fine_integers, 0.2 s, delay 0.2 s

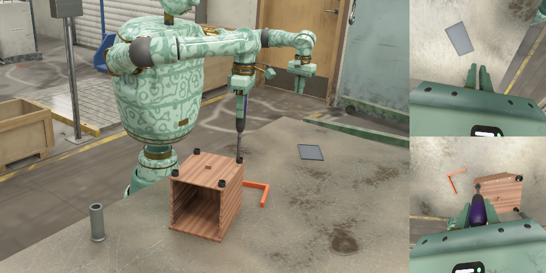R 556 -182 355, 2 0 -100, 34 -94 1, 31. L 441 415 264, 0 0 -100, -100 0 0, 8. Base. Camera 1248 -1213 809, -58 71 -40, 77 64 3
55580,-18151,35510,30914,5416,279,3059,44077,41497,26419,22203,-22134,-9,846,0,0,0

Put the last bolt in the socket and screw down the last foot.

55439,-18239,35445,30965,5422,322,2076,44035,41505,26446,22206,-22133,-1,923,-1,5,0
